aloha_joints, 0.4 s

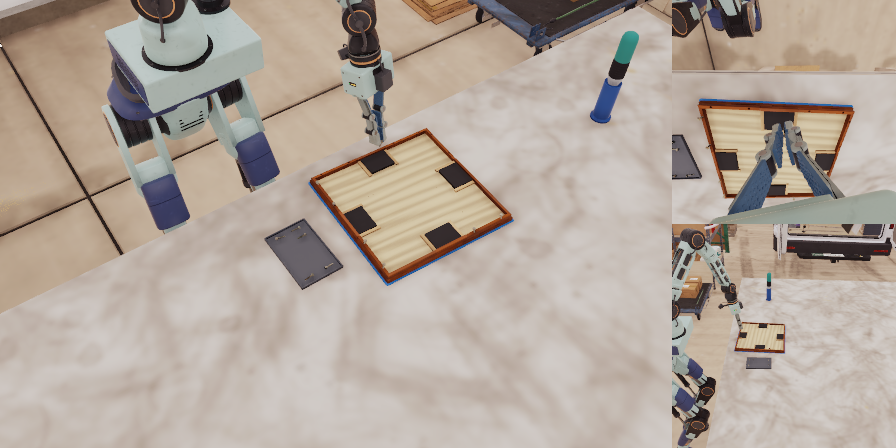R joints -51 31 -7 125 -12 14 41, 359 286 81, 20 5 -98, -26 96 -1, 6. Torso joints 355. Base. Camera 1208 -375 1099, -53 34 -78, 56 83 -1
[-0.890, 0.540, -0.118, 2.190, -0.207, 0.242, 0.722, 0.04, 0.355, 0.000, 0.000, 0.000]

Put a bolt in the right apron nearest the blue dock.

[-1.500, 0.687, -0.542, 2.194, -0.230, 0.142, 1.300, 0.00, 0.356, 0.000, 0.000, 0.000]
